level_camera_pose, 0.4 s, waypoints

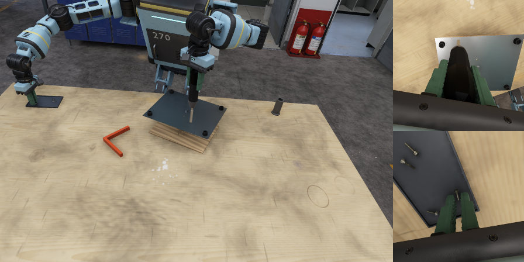R -724 819 1076, 0 100 0, -11 0 -99, 9. L 41 495 825, 0 100 1, -77 0 63, 33. Base. Camera 837, 6 65 75, 100 -10 0
R319705519500600500489500401009 L510624456500600501423500563033 B500500500

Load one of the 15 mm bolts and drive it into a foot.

R319706519500600500489500401010 L510623456501600500423500563000
